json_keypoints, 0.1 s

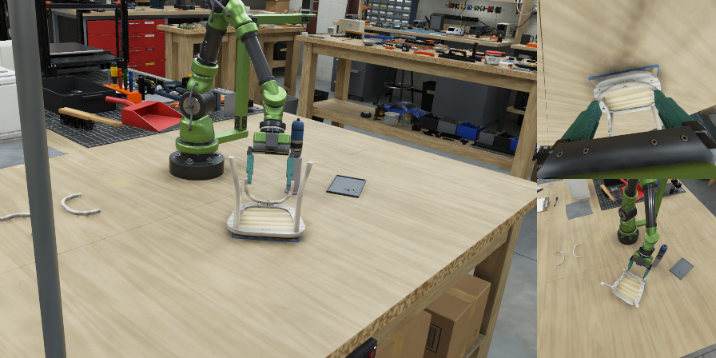R 349 -52 89, 33 -37 -87, 75 67 0, 92. Camera 1208 -1032 596, -62 70 -36, 73 68 6
{"arm": {"points": [309.3, -7.4, 193.2, 307.3, -89.1, 89.1, 390.8, -14.7, 89.1]}}

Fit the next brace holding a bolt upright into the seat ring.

{"arm": {"points": [309.3, -7.4, 191.2, 306.5, -89.9, 87.1, 391.6, -14.0, 87.1]}}
